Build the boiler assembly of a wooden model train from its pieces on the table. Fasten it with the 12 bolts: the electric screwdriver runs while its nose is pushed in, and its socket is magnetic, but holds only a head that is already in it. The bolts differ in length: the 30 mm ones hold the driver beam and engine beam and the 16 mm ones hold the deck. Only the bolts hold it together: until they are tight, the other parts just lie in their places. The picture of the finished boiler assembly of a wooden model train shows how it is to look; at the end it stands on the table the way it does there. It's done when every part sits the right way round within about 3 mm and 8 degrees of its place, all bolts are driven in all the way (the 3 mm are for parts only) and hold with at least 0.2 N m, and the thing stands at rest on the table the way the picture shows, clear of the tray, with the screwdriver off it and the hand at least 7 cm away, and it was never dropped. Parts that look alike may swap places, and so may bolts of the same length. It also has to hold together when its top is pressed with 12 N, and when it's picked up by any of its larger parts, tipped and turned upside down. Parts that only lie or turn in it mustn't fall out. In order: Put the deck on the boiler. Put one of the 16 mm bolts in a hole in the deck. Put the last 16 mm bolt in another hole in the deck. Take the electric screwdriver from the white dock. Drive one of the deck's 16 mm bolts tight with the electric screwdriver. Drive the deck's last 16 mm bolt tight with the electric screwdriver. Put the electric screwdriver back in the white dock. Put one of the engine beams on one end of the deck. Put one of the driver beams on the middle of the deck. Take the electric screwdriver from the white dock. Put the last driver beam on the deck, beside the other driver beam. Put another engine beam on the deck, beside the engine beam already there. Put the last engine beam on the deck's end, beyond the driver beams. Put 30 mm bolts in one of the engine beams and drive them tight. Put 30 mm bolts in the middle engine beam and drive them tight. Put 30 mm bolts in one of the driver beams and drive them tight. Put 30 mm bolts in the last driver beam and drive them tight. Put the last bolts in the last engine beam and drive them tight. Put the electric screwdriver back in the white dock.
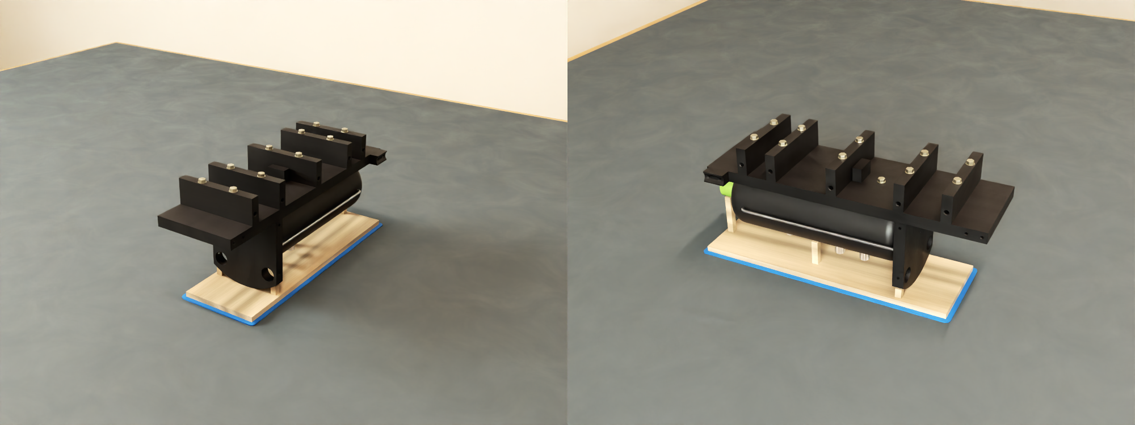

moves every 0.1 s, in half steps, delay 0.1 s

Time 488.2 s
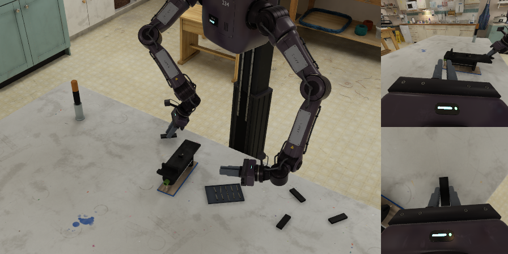C538 R473829653451587498496500600023e456728695 L528796559403510520521510597010e611720588

R499486508500540500500
R503488503500534500500e520500469
R500488504500540500500e514460428
R497486507502554501500e515438411
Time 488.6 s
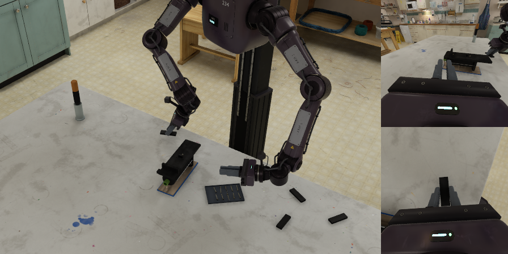C538 R473826654452587512526500597023e460727688 L528796559403510520521510597010e611720588

R496488509502564501500e521448428
R500492509500568500500e520468454
R500496509500568500500e517480471
R502498510500566500500e514486478
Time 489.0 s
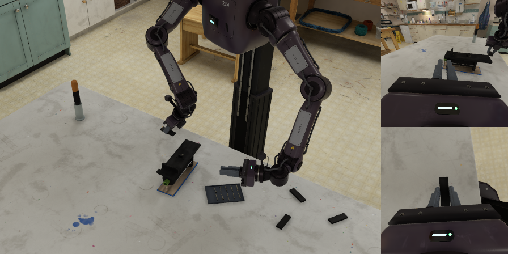C538 R473825656464587535569500572023e464719677 L528796559403510520521510597010e612720587

R503498508500566500500e511486481
R505498504500566500500
R505500502498566499500
R507500505498566499500
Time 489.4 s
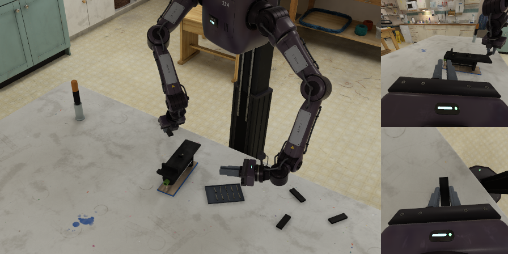C538 R474825656486587548596500529023e465718676 L528796559403510520521510597010e612720587

R504500506500566500500e496498505
R505498502500566500500e492488499
R504498500500566500500e484484502
R504500500500566500500e476486509
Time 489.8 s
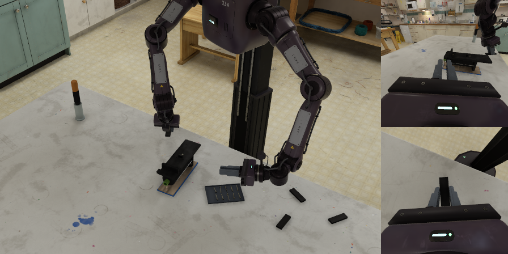C538 R475825656511587549598500478023e462716677 L528796559403510520521510597010e612720587

R505502498498566499500e471492520
R505506498498566499500
R503512497498566499500
R503518497500566500500
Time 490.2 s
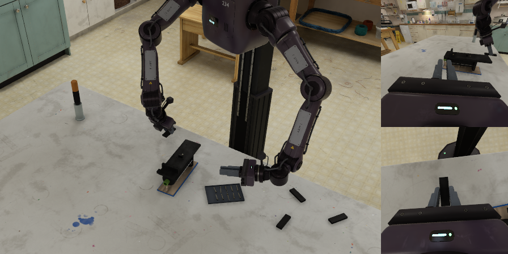C538 R476827655533587537575500433023e455717685 L528796559403510520521510597010e612720587

R502522496500564500500
R501522494498560499500
R500520496498548499500
R500520500500530500500
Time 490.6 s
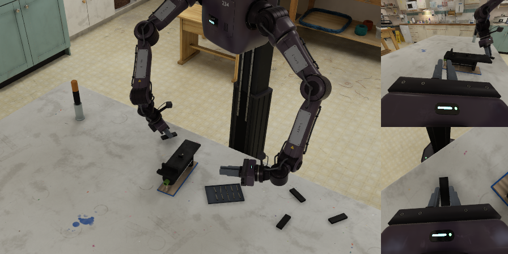C538 R476831653546587519539499408023e451722696 L528796559403510520521510597010e612720588

R502520501500514500500
R502520501
R502516501
hold
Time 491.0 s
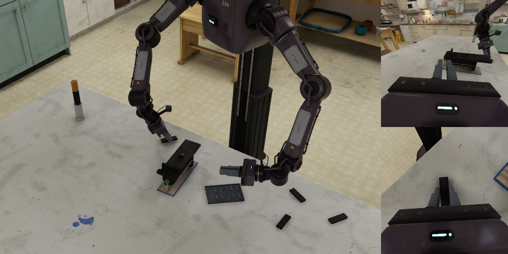C538 R476836653548586516533500406023e453725695 L528796559403510520521510597010e612721588

R500500504
hold
hold
hold
hold
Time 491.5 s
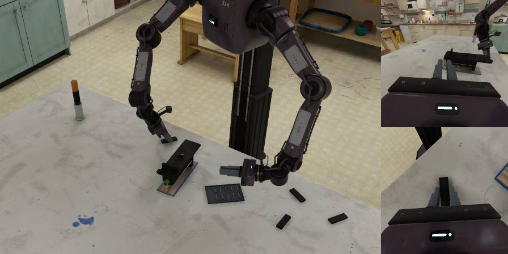C538 R476836653548586516533499406023e453725695 L528796559403510520521510597010e612720588

R500500504500500500537
hold
hold
hold
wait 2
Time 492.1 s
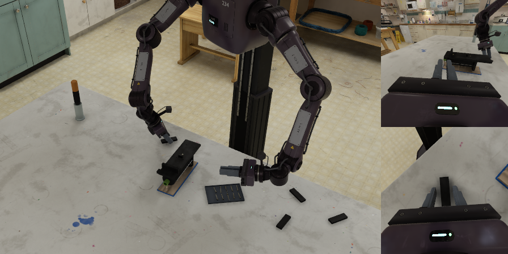C538 R476836653548586516533500406056e453725695 L528796559403510520521510597010e612720587

hold
hold
hold
hold
hold
hold
hold
hold
R501498503
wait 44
R501486503499502502500
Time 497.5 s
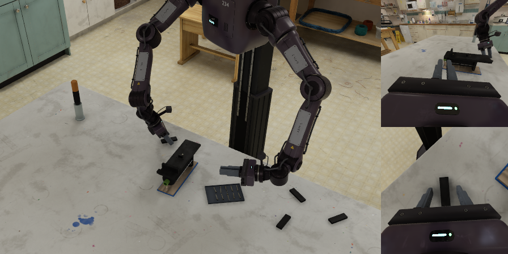C538 R476836653548586516533500406060e453725695 L528796559403510520521510597010e612720588

R501470503499506502500
R500462504497520503500
R500458504495540507506
R500462504495556507500
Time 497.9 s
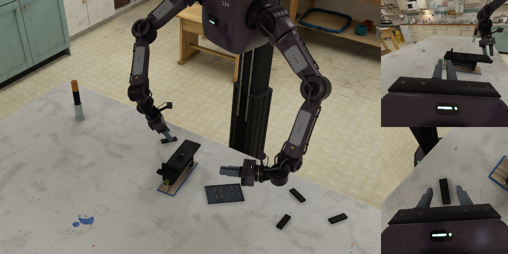C538 R476829653546588507517499401060e445722708 L528796559403510520521510597010e612720588

R500472500491564505514
R500484500491568500500
R500492500490570498512e504508596
R500498500488572493500
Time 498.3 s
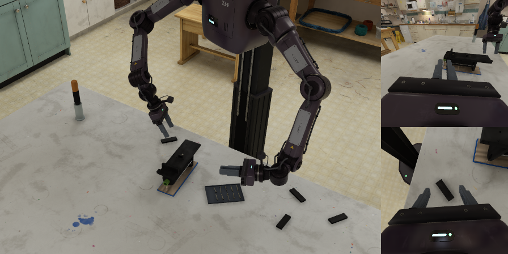C538 R476825653541589479467493406083e443724731 L528796559403510520521510597010e611721588

R500498500488572488506
R497502501485568485500
R497510501484566482500
R498520504486560478500
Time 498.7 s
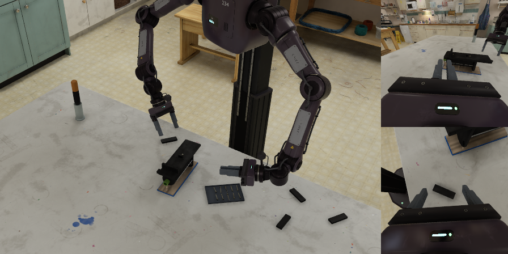C538 R475825652531581450423491437089e450726749 L528796559403510520521510597010e611721588

R500530504484554478500
R498532504486542483500
R501526503490528487504
R502514501492514492500
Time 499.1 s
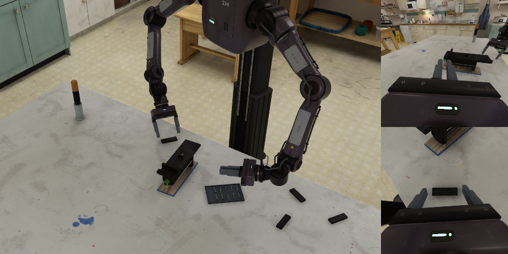C538 R475831653523572434406499466089e457731755 L528796559403510520521510597010e611721588

R501506503
hold
R501500503
R501500503500500500497
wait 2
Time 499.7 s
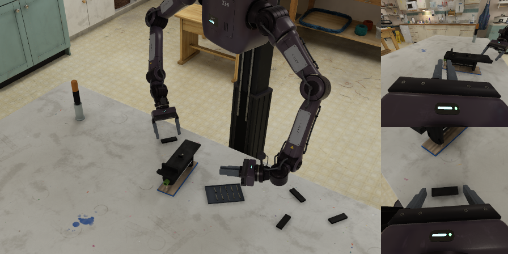C538 R475832653523570433405500468093e458732756 L528796559403510520521510597010e611721588

R501498503500500500507
hold
hold
hold
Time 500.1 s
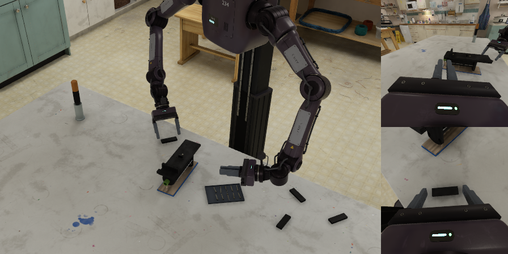C538 R475832653523570433405500468090e458732756 L528796559403510520521510597010e611721588

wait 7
R499502502
R502510501
R503514499
R503514499e499506487
R502512501
